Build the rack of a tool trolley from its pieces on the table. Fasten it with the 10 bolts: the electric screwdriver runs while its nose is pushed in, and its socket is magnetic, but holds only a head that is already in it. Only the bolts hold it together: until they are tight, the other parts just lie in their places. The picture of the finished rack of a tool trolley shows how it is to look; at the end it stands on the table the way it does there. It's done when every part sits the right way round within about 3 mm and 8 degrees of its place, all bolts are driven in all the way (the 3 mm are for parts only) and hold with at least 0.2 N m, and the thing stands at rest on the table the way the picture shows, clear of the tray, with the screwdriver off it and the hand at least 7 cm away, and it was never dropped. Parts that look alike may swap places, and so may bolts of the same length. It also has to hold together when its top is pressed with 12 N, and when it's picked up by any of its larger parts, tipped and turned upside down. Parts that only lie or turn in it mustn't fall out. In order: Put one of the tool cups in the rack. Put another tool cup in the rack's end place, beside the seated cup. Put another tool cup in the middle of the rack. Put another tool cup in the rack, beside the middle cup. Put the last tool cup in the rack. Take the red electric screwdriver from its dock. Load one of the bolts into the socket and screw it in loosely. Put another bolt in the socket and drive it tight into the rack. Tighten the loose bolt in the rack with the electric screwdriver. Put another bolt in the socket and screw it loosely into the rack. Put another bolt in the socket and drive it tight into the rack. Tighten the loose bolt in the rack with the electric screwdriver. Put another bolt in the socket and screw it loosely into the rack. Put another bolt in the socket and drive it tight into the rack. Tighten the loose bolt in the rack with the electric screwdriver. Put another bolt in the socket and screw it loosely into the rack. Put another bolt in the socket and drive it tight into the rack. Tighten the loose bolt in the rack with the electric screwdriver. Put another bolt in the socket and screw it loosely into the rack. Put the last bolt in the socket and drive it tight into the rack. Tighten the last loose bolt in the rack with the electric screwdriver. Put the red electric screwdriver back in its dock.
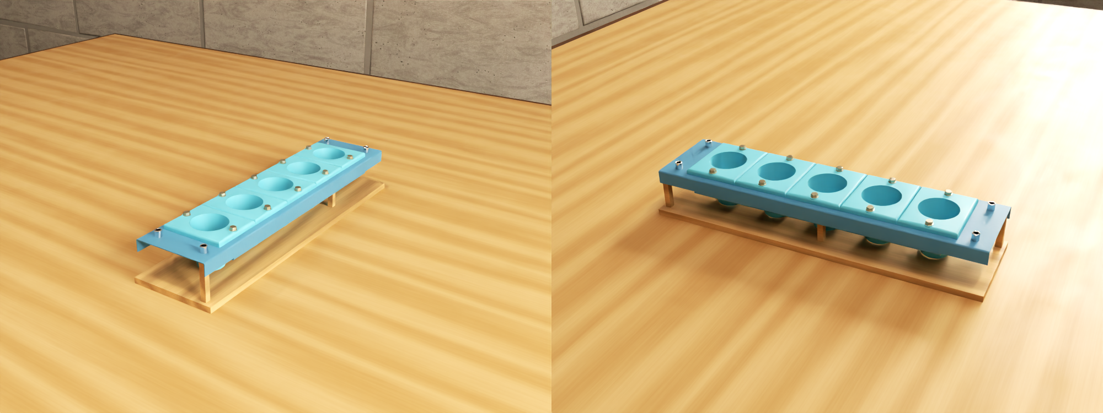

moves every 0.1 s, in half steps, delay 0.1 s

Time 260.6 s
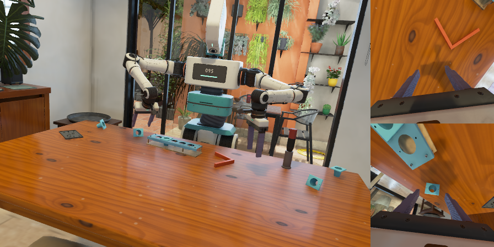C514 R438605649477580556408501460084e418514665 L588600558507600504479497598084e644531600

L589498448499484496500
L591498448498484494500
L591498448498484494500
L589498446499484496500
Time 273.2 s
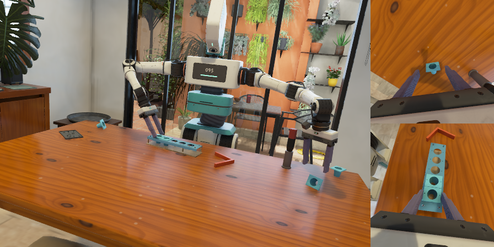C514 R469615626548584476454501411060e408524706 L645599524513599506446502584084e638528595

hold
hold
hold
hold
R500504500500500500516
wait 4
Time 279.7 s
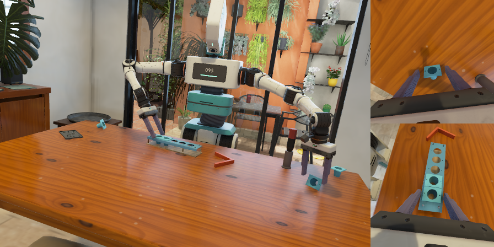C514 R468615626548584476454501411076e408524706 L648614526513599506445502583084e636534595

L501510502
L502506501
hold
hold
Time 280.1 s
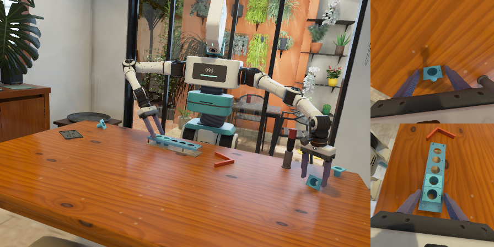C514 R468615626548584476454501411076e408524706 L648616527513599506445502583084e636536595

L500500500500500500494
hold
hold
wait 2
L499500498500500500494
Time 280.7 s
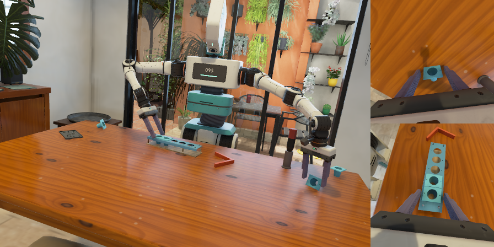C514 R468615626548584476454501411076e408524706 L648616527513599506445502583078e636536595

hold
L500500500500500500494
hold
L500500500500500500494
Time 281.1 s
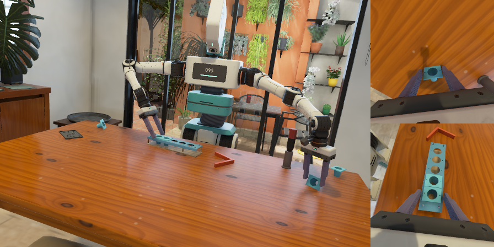C514 R468615626548584476454501411076e408524706 L648616526513599506445502583066e636536595

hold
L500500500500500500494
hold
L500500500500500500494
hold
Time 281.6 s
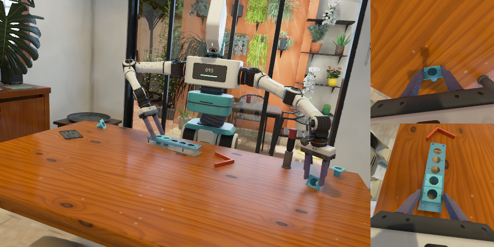C514 R468615626548584476454501411076e408524706 L648616526513599506445502583060e636536595

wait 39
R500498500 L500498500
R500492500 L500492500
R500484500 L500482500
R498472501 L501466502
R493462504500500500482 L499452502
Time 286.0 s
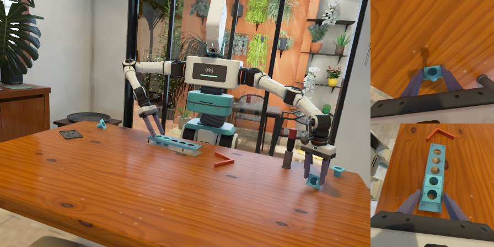C514 R468613626548584476454501411076e408523707 L648615526513599506445502583060e637535595

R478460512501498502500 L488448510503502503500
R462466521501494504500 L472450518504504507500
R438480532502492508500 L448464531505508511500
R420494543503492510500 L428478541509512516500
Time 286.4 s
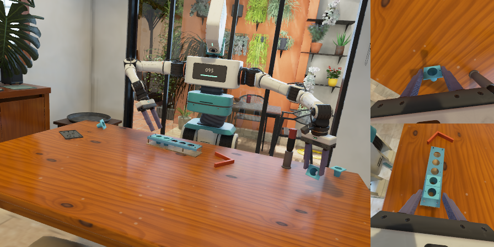C514 R464605628547585477456500410058e409521714 L645604528511599507446500584061e642530598

R411502547501490510500 L414488549510516520500
R408506548501488510500 L407492553510516522500
R410506550503490510500 L403496556508516523500
R414506549503490510500 L403496554508518523500
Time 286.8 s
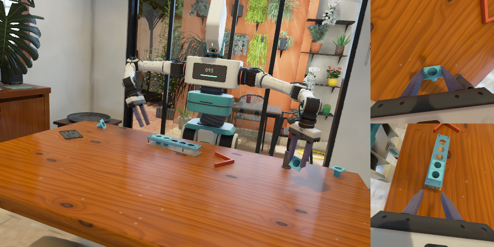C514 R444605638542588481462498407058e411520725 L628600539499599512457489590060e648530602

R411504547503490510500e510506528 L403494554509518525500
R408504548505490511500 L402494552507516525500e508502506
R406504549503488512500 L403494554507516525500
R408504550503488512500 L402492552505516526500
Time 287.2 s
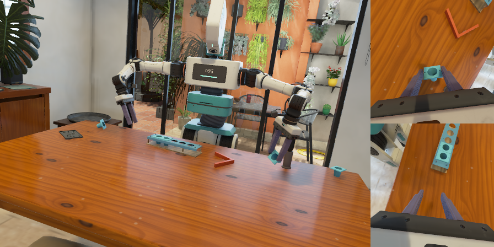C514 R425606649537592486470497405058e413521732 L607599550485597518472478593060e651531605

R412506549505490509500 L403496554505516526500
R413504547503490510500 L403496556504516524500
R413504545503488510500e500506500 L405494555503516524500
R409506548505488511500 L405492553501516527500e495510497
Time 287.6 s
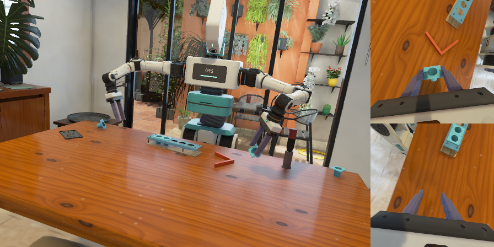C514 R407606658533594490477497403058e414520734 L588598561472593523486472595060e651533605

R406504549505488511500 L404492551501516527500
R406504549505488509500 L404492551501514527500
R406504551505488509500 L405492553501514525500
R408504548503490512500 L404490551499514525500
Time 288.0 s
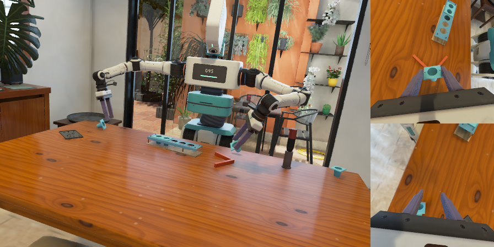C514 R384607671526596495488499401058e413520731 L565596574457585529505471595060e649536604

R419504543503490510500 L404492549499514525500
R433502535504492507500 L406492549499512527500
R453502523504494505500 L406492551497512528500
R469502515504496505500 L409492552497512526500
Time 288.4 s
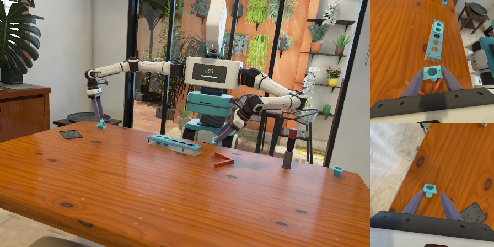C514 R366608680521598499495500400058e411521726 L544594585445576533520474594060e644541602

R484502509 L409490552497510526500
R494500502501500502500 L407490553495510526500
R500500500 L409490552495510526500e462530492
L409490552495510526500
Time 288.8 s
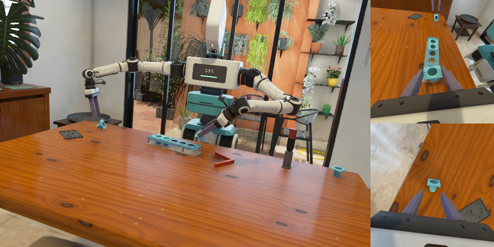C514 R362608682519598501497501400058e411522723 L523592597434565536533482593060e637549600

L408490550493508527500
L410492550493508527500
L421500545494506524500
L437510536495504520500
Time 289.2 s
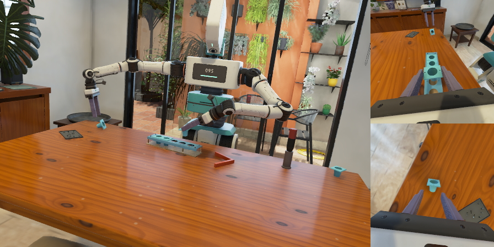C514 R362608682519598501497501400058e411521724 L503590609425553539542494590060e626556598

L459520524497502513500
L478528512498502507500
L490524503
L498518501
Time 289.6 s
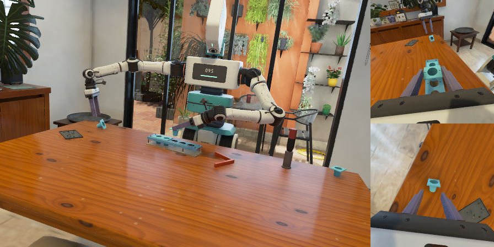C514 R362608682519598501497501400058e411521724 L493594614420545540545501589060e619563600

L500510500
hold
hold
hold
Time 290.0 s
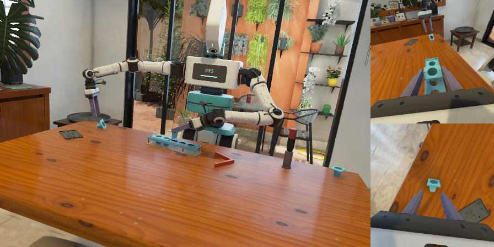C514 R362608682519598501497501400058e411521724 L493597614420545540545501589060e619564601

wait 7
L500502500
L502508499
L501516498
L501524498
L502530499499500498500
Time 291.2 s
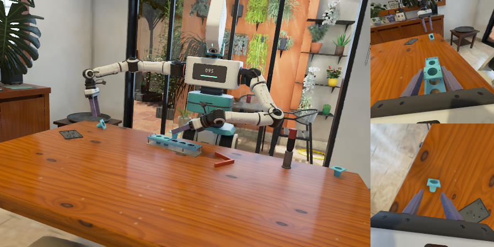C514 R362608682519598501497501400058e411521724 L493598614420545540545501589060e619565602

L502532499
L500530500
L500526500
L500520500
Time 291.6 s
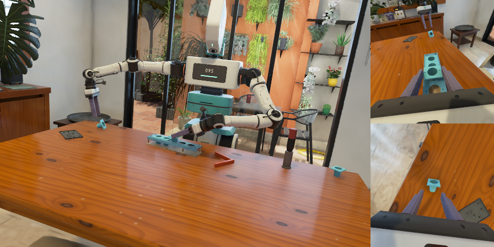C514 R362608682519598501497501400058e411521724 L493605614421546540545501589060e618568603

L499514498
L500510500
L500508500
L500508500
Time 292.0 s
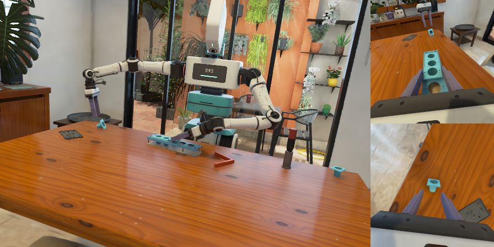C514 R362608682519598501497501400058e411521724 L493608614421546540545501589060e618569604

L498506501
L498504501
L500504500
L500504500
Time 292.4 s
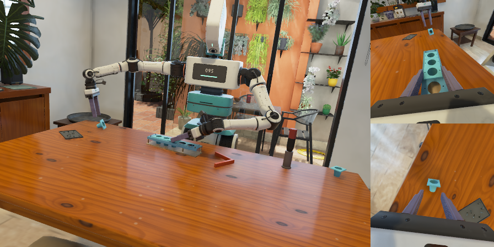C514 R362608682519598501497501400058e411521724 L493610614421546540545501589060e617569605

L500504500
hold
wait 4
L500504500500500500516
hold
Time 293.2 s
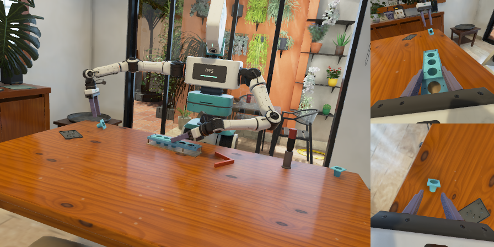C514 R362608682519598501497501400058e411521724 L493610614420546539545501589060e617570605

hold
hold
hold
hold
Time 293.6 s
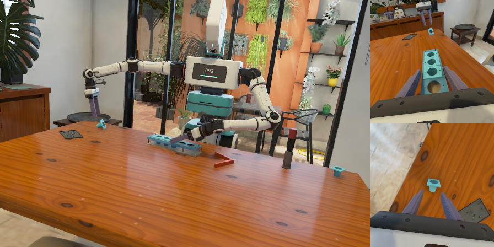C514 R362608682519598501497501400058e411521724 L493610614420546539545501589076e617570605

hold
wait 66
R502504499
R504512499
R508524500
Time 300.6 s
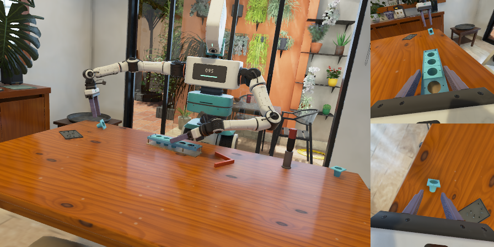C514 R362608682519598501497501400058e411521724 L493610614420546539545501589076e617570605

R512536499
R512544499500498500500
R512544497
R510538497
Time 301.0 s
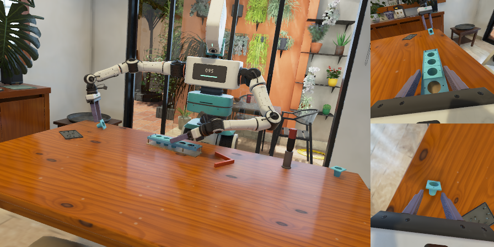C514 R364615682519598501497501400058e410522723 L493610614420546539545501589076e617570605

R508534498
R506526500
R504518501
R502510499
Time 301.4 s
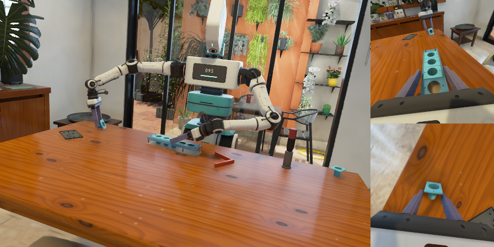C514 R366623682519598501498501400058e410523721 L493610614420546539545501589076e617570605

R502506499
hold
R501502502
R500500500500500500460
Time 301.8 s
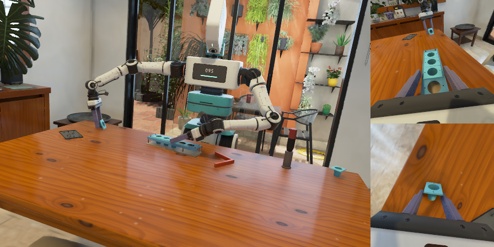C514 R367625682519598501498501400058e410524721 L493610614420546539545501589076e617570605

R500500500500500500460
R500500500500500500460
R500500500500500500460
R500500500500500500490
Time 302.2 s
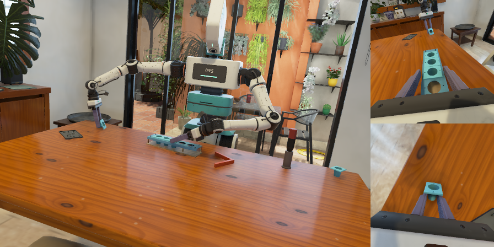C514 R367625682519598501498501400031e410524721 L493610614420546539545501589076e617570605

R500500500500500500490
R500500500500500500490
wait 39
R500496500 L500496500
R500488500 L500488500
R500474500 L500474500
R499458502 L502458499496500499500
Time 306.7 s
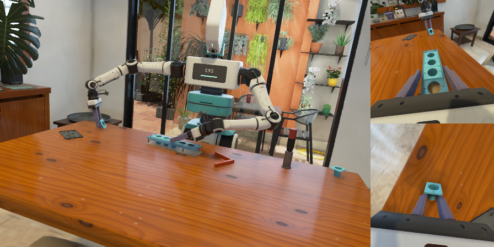C514 R367623682519598501498501400030e410523722 L493609614420546539545501589076e618569605

R505446496 L503442495488504501510
R517442487498502499500 L504428491476508504500
R532444474496502495500 L509416487460512507500
R552448463496502493500 L514408482446516509500
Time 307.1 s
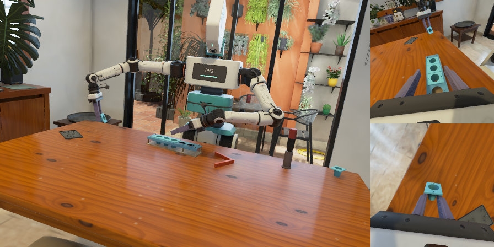C514 R368613680519598500497501400030e412521727 L494597613421549537547511587086e619563600

R566454453494502493500 L515406479440522508500
R571460449494502493500 L514404477435524505500
R577464448493502491500 L514406477437526503500
R581464447493502489500 L514410477440526500500
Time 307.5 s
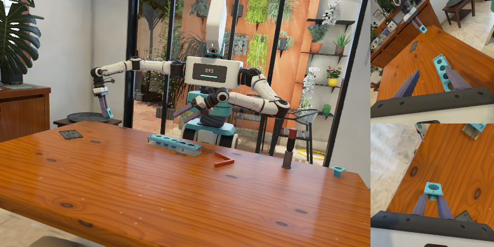C514 R382602671523597496496497400030e414519732 L497576609422558524557549565086e621550593

R582462444491502490500 L515410479439526498500
R582462442491502490500 L517404479439530496500
R580462443493504489500 L518402476438532494500
R582462442493504489500 L516402475440532492500e479410483
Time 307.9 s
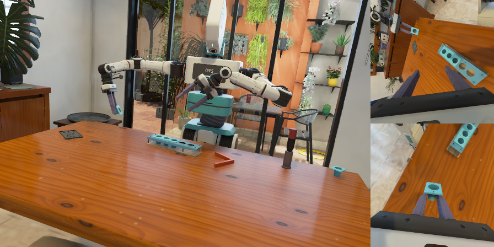C514 R400594659528595490494492401030e414518734 L501555605427567510568570523086e619534587

R582462444491502490500e496508493 L514408477443532489500
R581460447491502490500 L513416480449530487500
R582458442492502492500 L510434485460524490500
R581462440493502491500 L508460490475516492500
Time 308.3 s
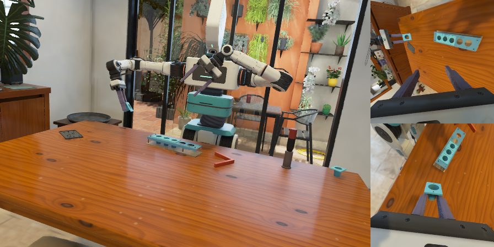C514 R418585646535592484490487401030e413519732 L504535600433574496572564475086e614515585

R581460440493502489500 L502476493486508495500
R582460442491502490500 L499490498
R580460443492502492500e490494465 L500498500498500501500
R580460443492504492500 Le498504499
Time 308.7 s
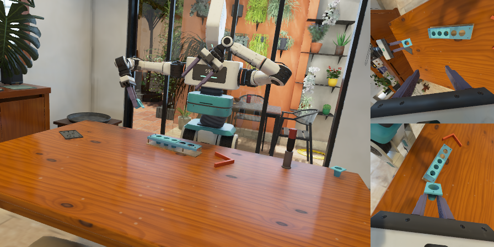C514 R434578635539590480488483402030e411520725 L505529599435576492572557461086e612510585

R580458443492504492500 L499502498500500500500
R578460445493502489500e491492451
R576460446493502489500
R574462446492502492500
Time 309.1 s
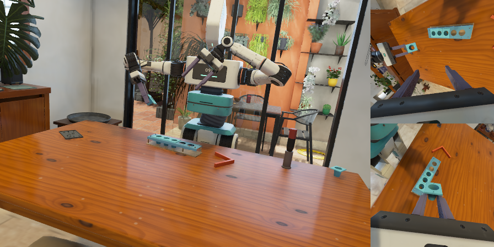C514 R454567621545585473484478404030e409519715 L505529598435576491572557461086e612510585

R574464446492502492500e497490443
R576460444492502492500 Le498506501
R580460443492502492500e504486432
R580460443493504491500 L500500500e498504501
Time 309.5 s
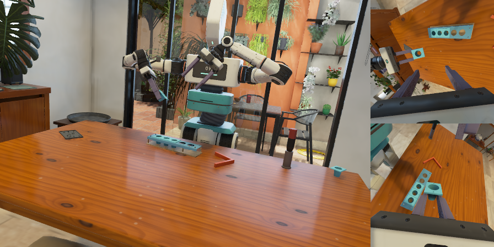C514 R471559608549581468482474405030e408517701 L505529598435576491572557461086e612510585

R576458446493504491500e510476433
R570466452493502491500
R555468460492502494500
R536482473495502495500
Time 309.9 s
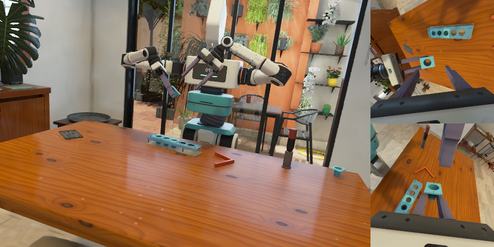C514 R487550596553577464478471407030e410513685 L505529598435576491572557461086e612510585

R517490487
R507496494
hold
hold
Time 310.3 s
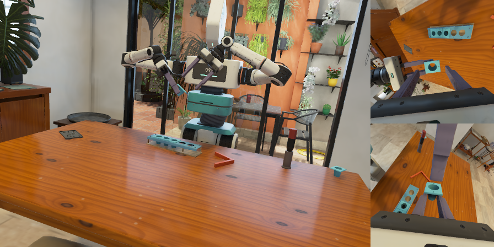C514 R493548593554575461477469408030e411512680 L505529598435576491572557461086e612510585

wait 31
L500500500500500500494
L498504499
L493510498
L485518498501502502500
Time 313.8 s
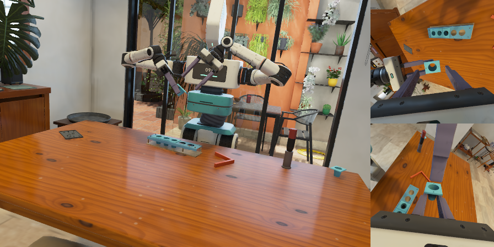C514 R493548592554575461477469408030e411512680 L504530598435576491572557461086e612510585

L478526496499504504496
L478528494
L480524495499502502500
L485518498
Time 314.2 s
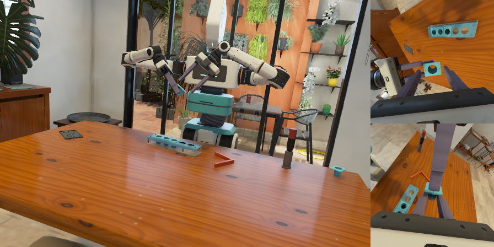C514 R493548592554575461477469408030e411512680 L500535597434575493570558459076e610514584

L491512498
L494506500
L494504500
L496504499
